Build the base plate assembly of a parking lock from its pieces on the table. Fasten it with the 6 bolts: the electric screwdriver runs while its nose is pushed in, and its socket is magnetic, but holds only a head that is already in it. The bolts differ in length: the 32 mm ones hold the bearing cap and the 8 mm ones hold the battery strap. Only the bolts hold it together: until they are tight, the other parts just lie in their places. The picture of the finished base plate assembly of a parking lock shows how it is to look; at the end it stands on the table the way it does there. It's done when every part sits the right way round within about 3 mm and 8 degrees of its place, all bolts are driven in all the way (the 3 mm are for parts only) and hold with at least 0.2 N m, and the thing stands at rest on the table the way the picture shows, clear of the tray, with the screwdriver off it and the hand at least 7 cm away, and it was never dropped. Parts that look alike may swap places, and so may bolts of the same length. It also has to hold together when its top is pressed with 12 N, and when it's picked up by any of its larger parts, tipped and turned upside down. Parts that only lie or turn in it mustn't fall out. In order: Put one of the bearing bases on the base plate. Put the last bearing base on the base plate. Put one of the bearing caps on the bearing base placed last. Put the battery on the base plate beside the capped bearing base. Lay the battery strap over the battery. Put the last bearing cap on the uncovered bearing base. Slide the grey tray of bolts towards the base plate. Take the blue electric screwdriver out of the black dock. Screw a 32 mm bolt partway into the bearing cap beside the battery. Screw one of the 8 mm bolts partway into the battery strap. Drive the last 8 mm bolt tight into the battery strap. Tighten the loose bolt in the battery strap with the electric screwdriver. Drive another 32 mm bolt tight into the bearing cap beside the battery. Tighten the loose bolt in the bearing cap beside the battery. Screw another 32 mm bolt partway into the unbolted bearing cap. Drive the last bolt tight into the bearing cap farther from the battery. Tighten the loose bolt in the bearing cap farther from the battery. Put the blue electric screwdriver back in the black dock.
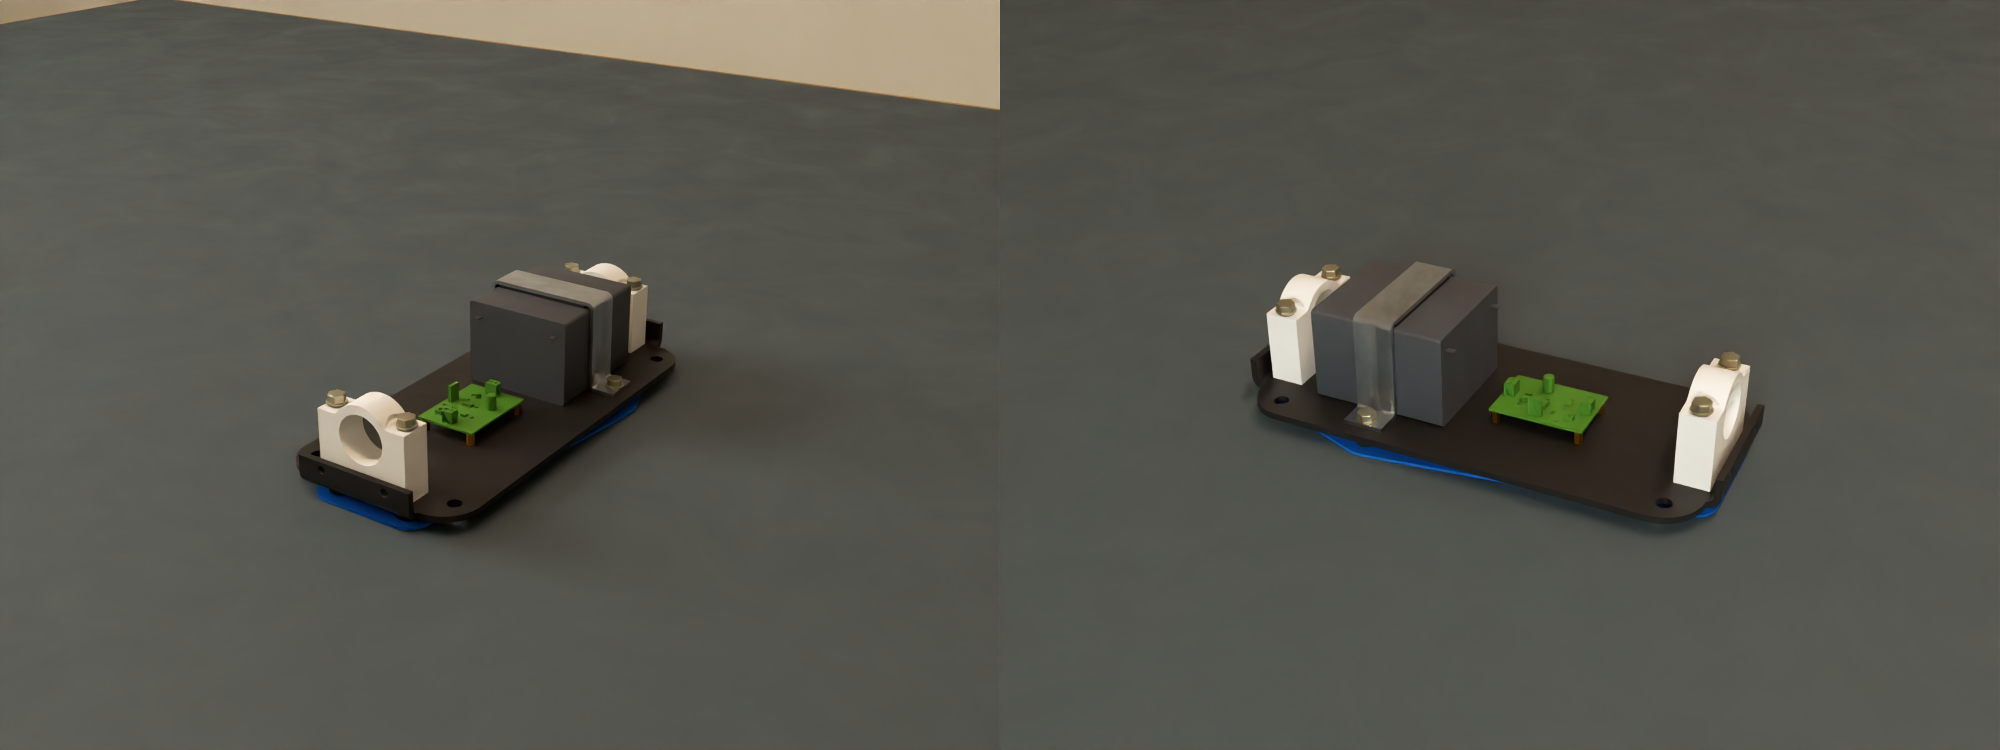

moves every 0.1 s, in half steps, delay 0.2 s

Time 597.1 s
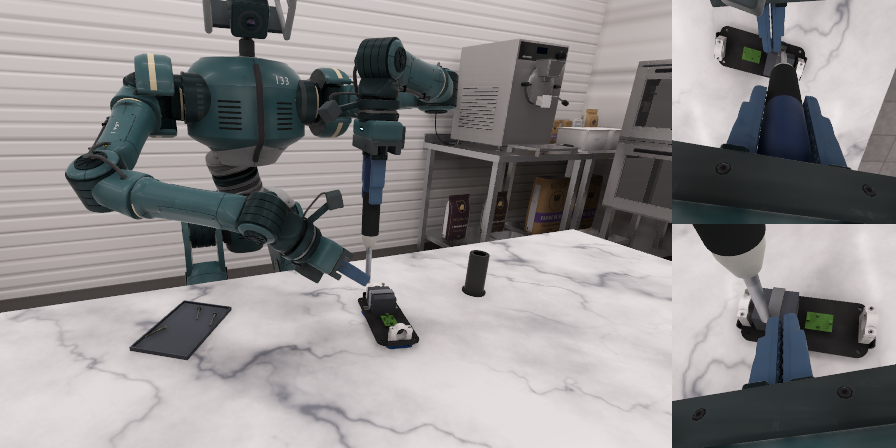C518 R511569401572561532550485415007e402531408 L515535407500600500478500598031e553488470

R398514498455462524500 L528498485496506542500
R398512498457458524500 L536500482493508550500
R396512497459456524500 L540502480493508554500
R396512495463454524500e454458497 L538504480493506550500
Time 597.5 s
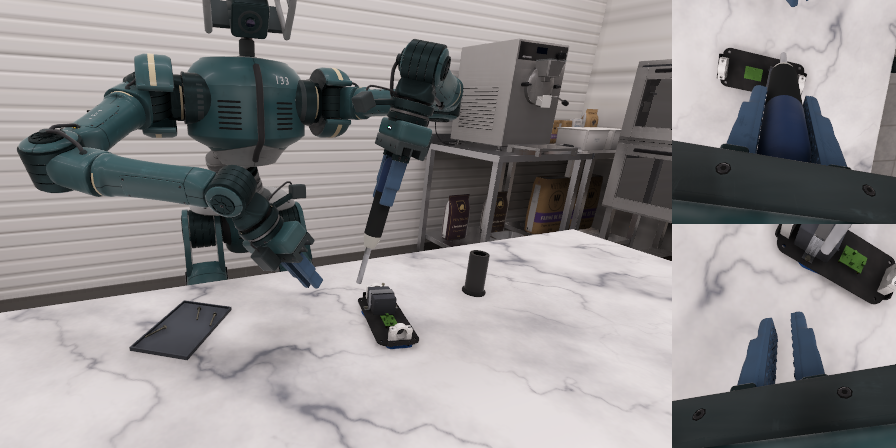C518 R489572401553581524574469440014e388522404 L520534404474596498482497598031e557493474

R396512495467454527500 L530506485494506542500
R394510495469452529500 L519506490495504528500
R396512495473450531500 L513506495496502516500
R400510496477452532500
